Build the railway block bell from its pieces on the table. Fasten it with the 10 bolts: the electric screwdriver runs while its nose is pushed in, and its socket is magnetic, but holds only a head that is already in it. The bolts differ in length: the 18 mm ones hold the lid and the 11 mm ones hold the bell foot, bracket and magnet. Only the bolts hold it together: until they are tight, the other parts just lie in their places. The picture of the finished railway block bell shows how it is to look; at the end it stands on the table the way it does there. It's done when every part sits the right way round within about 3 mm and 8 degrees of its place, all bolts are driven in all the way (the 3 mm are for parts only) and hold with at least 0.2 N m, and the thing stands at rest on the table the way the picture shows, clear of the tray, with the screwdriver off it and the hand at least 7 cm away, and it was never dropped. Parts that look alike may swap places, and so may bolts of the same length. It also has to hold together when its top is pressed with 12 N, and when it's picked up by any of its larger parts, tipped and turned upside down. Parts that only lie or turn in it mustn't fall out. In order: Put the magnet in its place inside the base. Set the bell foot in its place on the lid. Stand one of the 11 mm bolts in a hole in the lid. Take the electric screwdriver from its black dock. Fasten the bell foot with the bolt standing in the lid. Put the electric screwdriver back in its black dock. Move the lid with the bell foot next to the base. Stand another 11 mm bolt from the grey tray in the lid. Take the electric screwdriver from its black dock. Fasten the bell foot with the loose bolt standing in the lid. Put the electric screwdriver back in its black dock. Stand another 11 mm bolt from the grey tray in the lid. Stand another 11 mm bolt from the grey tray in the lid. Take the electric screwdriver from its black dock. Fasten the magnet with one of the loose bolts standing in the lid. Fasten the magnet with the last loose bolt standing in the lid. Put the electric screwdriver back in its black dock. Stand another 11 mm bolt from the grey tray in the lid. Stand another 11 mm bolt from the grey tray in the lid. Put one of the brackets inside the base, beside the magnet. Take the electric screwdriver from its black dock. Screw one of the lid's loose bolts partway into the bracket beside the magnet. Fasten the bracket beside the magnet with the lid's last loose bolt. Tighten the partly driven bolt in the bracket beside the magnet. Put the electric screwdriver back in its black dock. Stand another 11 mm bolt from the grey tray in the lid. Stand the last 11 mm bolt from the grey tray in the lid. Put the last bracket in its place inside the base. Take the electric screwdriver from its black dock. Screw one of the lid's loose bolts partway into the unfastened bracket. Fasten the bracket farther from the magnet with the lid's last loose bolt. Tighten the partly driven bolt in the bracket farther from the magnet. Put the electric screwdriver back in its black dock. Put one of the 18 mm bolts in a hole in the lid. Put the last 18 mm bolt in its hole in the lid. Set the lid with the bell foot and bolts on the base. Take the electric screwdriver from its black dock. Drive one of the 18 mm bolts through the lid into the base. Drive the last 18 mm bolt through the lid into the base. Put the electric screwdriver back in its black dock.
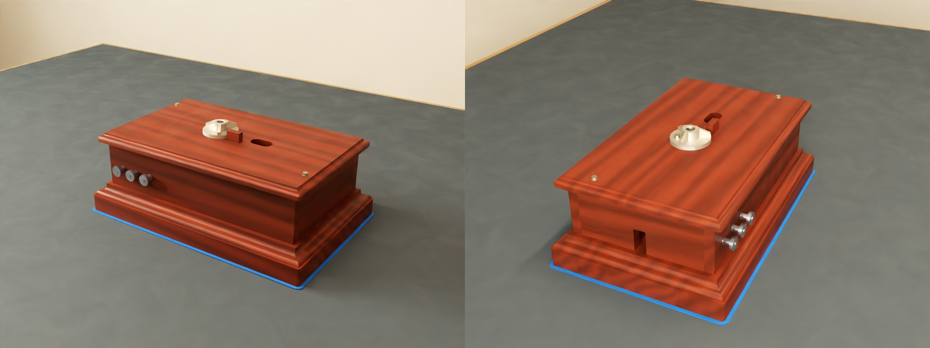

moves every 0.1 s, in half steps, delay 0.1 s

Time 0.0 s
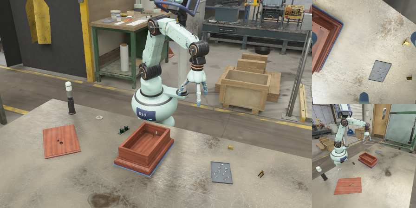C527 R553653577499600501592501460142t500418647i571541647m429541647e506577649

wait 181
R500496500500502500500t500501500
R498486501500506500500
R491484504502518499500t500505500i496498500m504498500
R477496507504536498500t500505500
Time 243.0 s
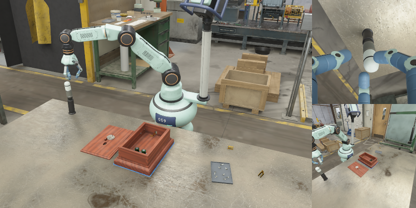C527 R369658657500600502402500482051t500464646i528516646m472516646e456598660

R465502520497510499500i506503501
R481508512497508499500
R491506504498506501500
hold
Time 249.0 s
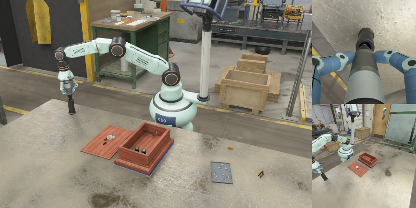C527 R363684661506600499401506488029t500476645i521513645m483510644e446613663

R499420498
R500412500m522489487
R503412501
R525434487500494500500
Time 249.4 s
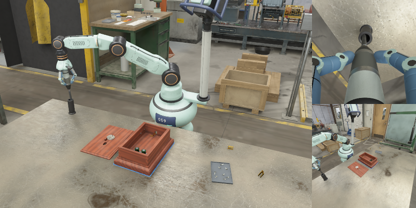C527 R363665661506600499401506488029t500476645i521513645m483510644e446612664

R557468467500486500500
R579490453500482500500
R585504451499482503500
R587512450499482503500
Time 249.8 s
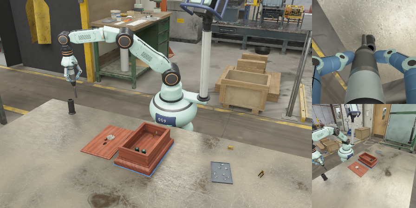C527 R378663652505600499403505476029t500476645i521513645m484510644e462593658

R587512450500482500500
R586512452500480500500t500517492
R587514454500480500500
R590514452500480500500
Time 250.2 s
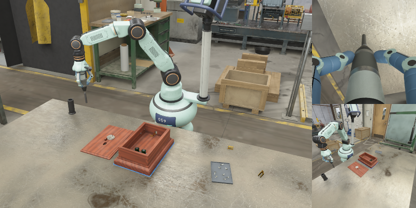C527 R397666641504600500408504462029t500476645i521512645m484509644e478581652

R588514451500480500500
R587516450500480500500
R585516451500478500500
R585516451500478500500
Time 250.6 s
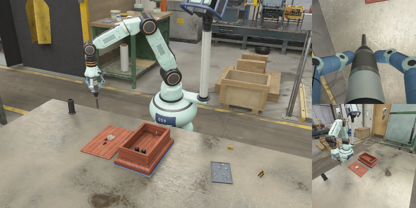C527 R419671629502600501416503446029t500476645i521512645m484509644e493574650

R585514451500480500500
R587514450500480500500
R589516451499480498500
R585518451499482498500
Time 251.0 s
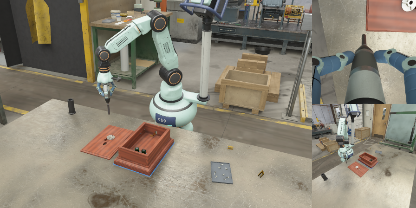C527 R436675619502600502424503435029t500476645i521512645m484509644e505571650

R582518450500482500500
R577516452500484500500
R571514458499486498500
R559516466499488498500m521490487
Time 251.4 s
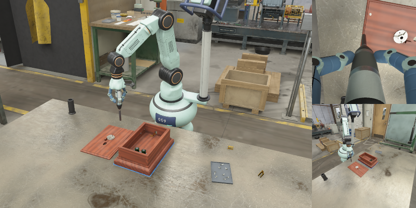C527 R453679609501600503433503426029t500476645i521512645m484509644e512569650

R547518474500490500500
R529518483498492501500
R516518492499494498500
R505512497
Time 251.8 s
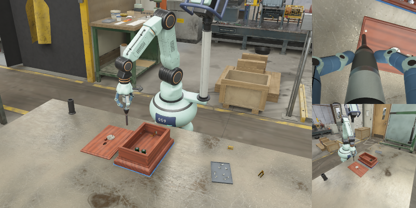C527 R460683605500600503438502422029t500476645i521512645m484510644e512569650

hold
Ri474485484
hold
hold
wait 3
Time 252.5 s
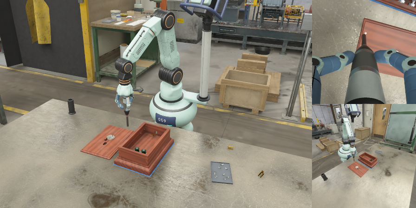C527 R460684604501600503438503422029t500476645i521512645m484510644e512569649

R498498501
R496498500
R496498500
hold
hold
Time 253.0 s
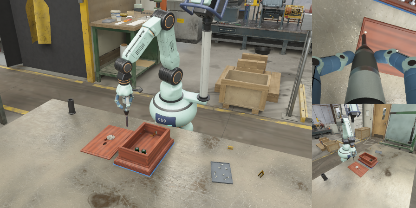C527 R460684604501600503438503422029t500476645i521512645m484510644e512569649

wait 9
Ri475485485m521488487
R502506499496500502500
R504518500
R505520502496500500500
R504518500
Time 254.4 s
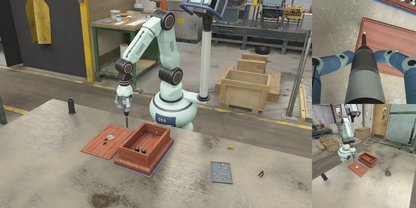C527 R460687604500600501438501422029t500476645i521512645m484509644e511570649

R502508499498500501500
R500502500
hold
hold
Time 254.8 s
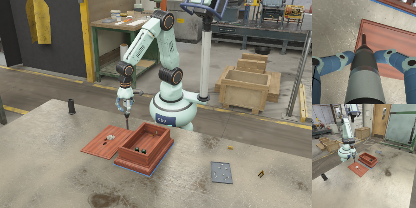C527 R461689604500600500438500422029t500476645i521512645m484509644e511570648

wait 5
R502500499
R503504501
R503512501
R500516500
R500516500
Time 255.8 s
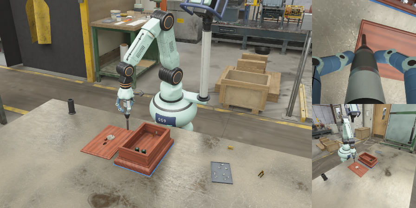C527 R461691604500600500438499422029t500476645i521512645m484509644e510570648

R500510500
hold
hold
hold
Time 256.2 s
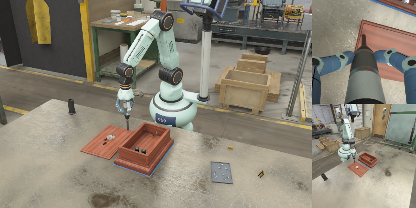C527 R461691604500600500438500421029t500476645i521512645m484509644e510570647

Ri475486485
hold
R500508500
hold
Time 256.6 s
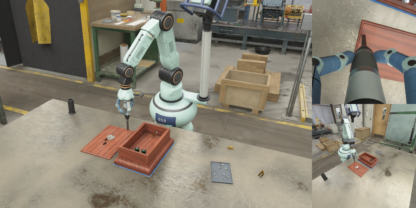C527 R461691604500600500438500421029t500476645i521512645m484509644e510570647

hold
Rm520488487
R500504500
R501494502
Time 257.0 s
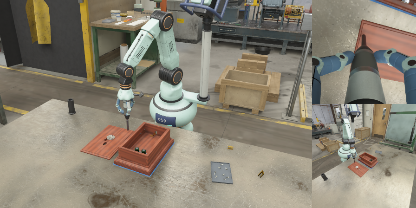C527 R461691604500600500438500421029t500476645i521512645m484509644e510570647

R501484502
R498476501
R494470501m521488487
R494472501
